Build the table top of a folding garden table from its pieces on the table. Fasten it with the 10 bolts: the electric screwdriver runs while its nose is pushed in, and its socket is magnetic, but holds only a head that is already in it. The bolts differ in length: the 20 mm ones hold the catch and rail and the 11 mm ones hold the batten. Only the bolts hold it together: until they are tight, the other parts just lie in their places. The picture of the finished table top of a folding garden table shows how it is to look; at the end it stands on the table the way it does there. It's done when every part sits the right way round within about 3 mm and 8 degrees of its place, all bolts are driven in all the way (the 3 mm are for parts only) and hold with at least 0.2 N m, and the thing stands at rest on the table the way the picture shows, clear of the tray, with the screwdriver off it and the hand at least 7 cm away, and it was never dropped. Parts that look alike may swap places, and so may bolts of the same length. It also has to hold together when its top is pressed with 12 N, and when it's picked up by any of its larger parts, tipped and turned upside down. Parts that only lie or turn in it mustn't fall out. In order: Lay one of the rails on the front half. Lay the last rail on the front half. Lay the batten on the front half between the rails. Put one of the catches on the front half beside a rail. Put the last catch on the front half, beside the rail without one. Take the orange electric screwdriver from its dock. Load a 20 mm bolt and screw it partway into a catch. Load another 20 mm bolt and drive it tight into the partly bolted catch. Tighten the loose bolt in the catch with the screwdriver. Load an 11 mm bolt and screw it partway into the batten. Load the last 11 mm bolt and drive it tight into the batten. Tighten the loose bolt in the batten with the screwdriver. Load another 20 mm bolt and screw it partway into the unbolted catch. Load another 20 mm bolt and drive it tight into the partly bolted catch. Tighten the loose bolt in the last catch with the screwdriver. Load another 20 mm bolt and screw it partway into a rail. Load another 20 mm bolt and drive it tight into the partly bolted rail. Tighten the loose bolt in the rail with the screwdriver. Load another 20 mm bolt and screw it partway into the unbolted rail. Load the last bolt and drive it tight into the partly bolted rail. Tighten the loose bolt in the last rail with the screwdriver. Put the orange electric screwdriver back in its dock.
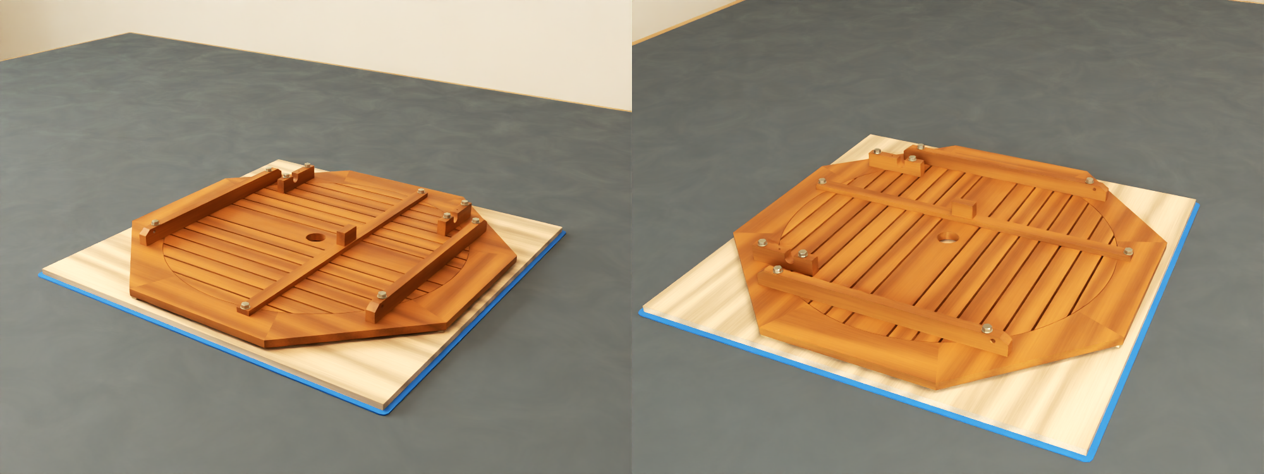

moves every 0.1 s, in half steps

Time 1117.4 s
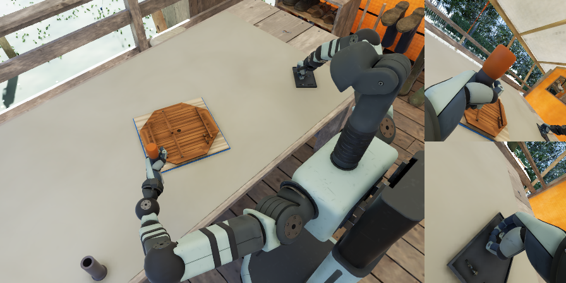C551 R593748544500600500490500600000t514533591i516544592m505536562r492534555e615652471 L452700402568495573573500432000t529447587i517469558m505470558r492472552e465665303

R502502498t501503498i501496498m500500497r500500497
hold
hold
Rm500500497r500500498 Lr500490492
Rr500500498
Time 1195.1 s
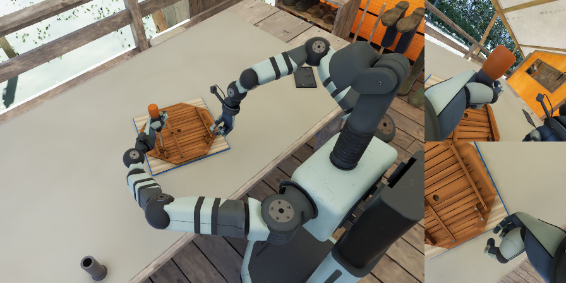C551 R488725439430553452544585529006t514526591i515553592m505536562r492534555e574650459 L451700440589495546546499411000t529447587i517469558m504470558r492472552e457684341

hold
L502498498
hold
hold
L504498501
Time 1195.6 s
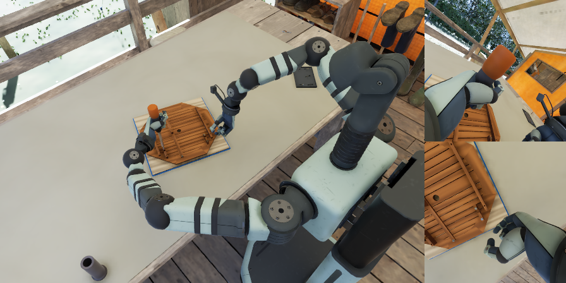C551 R488725439430553452544585529006t514526591i515553592m505536562r492534555e574650459 L450701440589495546546499411000t529447587i517469558m504470558r492472552e457684341

hold
L504498501
L504498499
L506500499
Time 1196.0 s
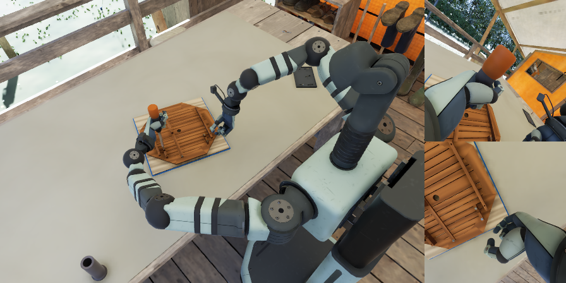C551 R488725439430553452544585529006t514526591i515553592m505536562r492534555e574650459 L451701441589495546546499411000t529447587i517469558m504470558r492472552e457684341

hold
hold
hold
hold
hold
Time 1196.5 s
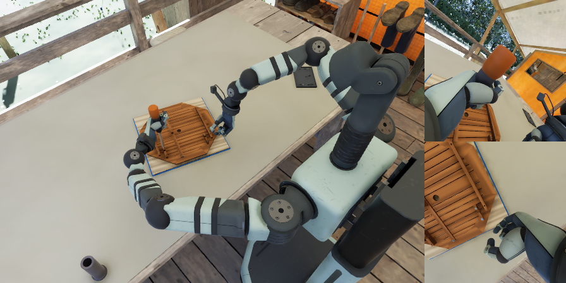C551 R488725439430553452544585529006t514526591i515553592m505536562r492534555e574650459 L451701441589495546546499411000t529447587i517469558m504470558r492472552e457684341

hold
hold
hold
hold
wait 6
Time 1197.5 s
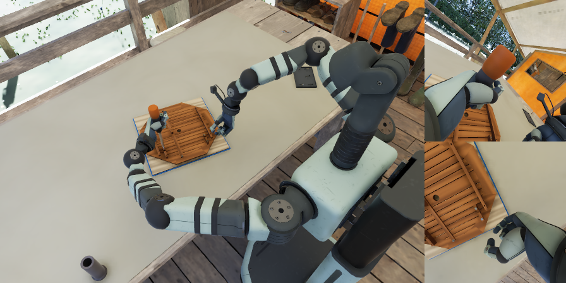C551 R488725439430553452544585529006t514526591i515553592m505536562r492534555e574650459 L451701441589495546546499411000t529447587i517469558m504470558r492472552e457684341

hold
hold
hold
hold
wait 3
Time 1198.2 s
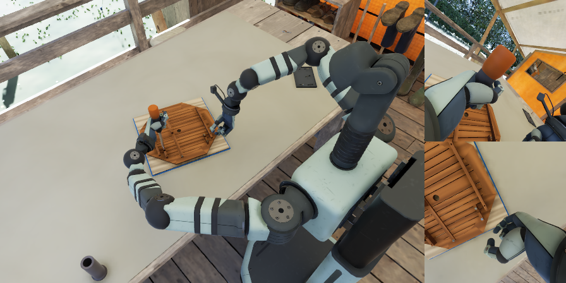C551 R488725439430553452544585529006t514526591i515553592m505536562r492534555e574650459 L451701441589495546546499411000t529447587i517469558m504470558r492472552e457684341

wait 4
Lm501491490
hold
hold
hold
Lm500491490
hold
